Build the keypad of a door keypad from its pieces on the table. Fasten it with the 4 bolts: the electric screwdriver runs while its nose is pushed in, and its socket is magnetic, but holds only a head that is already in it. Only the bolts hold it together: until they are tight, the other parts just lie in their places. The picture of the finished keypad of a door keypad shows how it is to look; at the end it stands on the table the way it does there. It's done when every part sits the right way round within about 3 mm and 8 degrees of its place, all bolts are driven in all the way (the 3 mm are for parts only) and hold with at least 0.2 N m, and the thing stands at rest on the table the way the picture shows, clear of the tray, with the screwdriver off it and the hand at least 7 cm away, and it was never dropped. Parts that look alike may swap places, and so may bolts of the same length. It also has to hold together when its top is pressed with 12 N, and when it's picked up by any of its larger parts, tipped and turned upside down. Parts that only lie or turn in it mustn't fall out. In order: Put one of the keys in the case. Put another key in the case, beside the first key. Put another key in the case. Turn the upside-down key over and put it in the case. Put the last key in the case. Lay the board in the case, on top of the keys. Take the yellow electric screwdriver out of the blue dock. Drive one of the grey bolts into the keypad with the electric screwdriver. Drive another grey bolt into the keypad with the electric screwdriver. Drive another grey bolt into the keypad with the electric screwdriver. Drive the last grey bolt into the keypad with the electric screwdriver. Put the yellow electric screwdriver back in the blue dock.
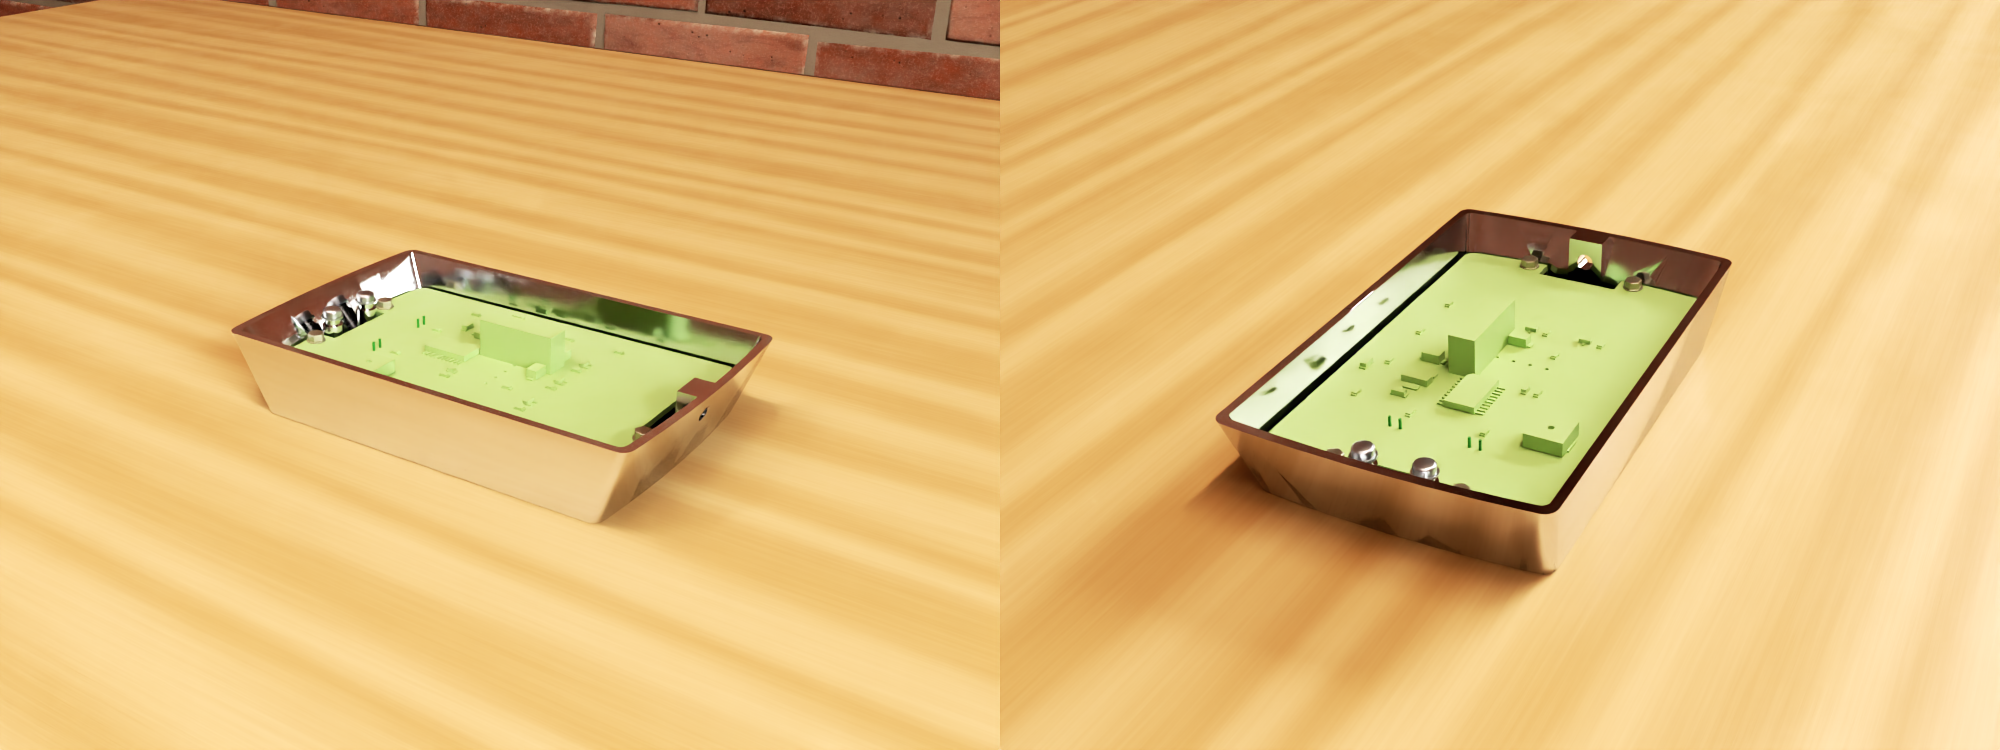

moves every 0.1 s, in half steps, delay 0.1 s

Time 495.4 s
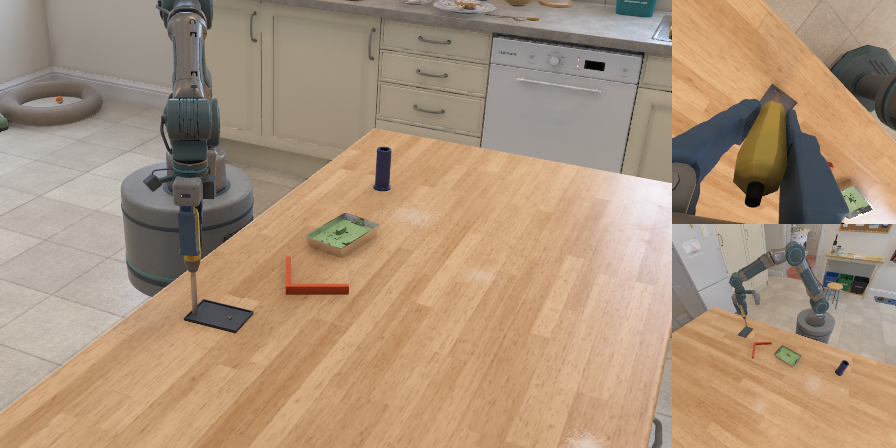C526 R437694611499600499499501600030e425596699

R495496504
R499490502
R502486504498496503500
R508486510493488507500
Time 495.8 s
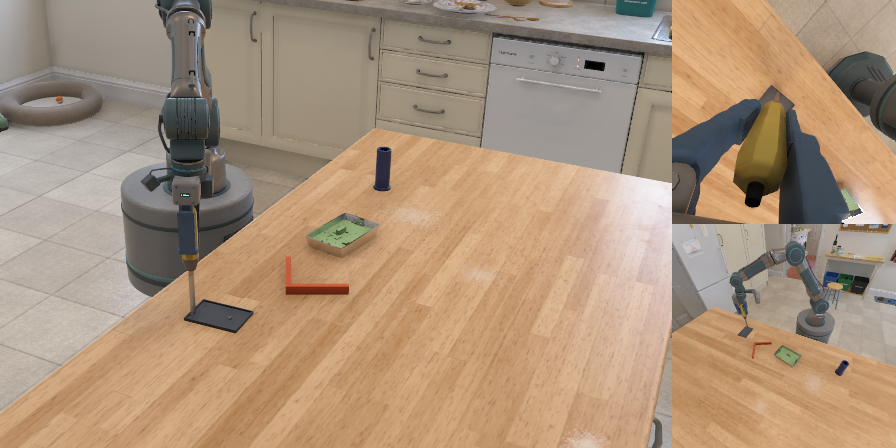C526 R436694611498600500496500600030e425596700

R516490519487478513500
R523496528485466521500
R525500535481458526500
R525502535479456529500
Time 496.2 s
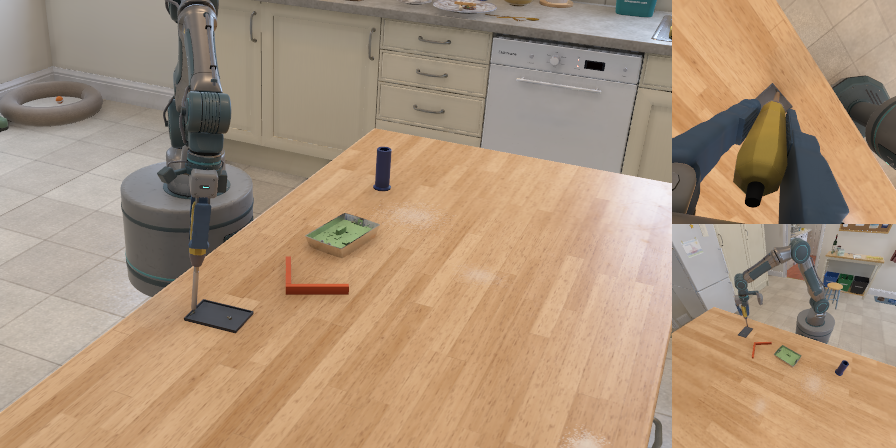C526 R440693615488599490476507597030e428592706

R523504535481454531500
R522506537483454532500
R522508537483456534500
R523512535484460537500
